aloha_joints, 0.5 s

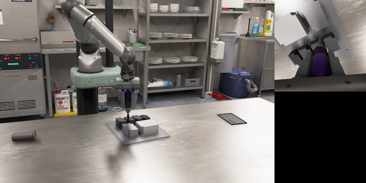R joints 30 52 55 112 -55 49 -108, 504 103 148, -2 2 -100, -28 -96 -2, 31. Torso joints 581. Base. Camera 1755 -285 595, -90 31 -29, 32 95 2
[0.515, 0.906, 0.955, 1.946, -0.957, 0.861, -1.881, 0.28, 0.581, 0.000, 0.000, 0.000]

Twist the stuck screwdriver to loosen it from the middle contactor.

[0.514, 0.897, 0.951, 1.960, -0.970, 0.846, -1.865, 0.46, 0.581, 0.000, 0.000, 0.000]
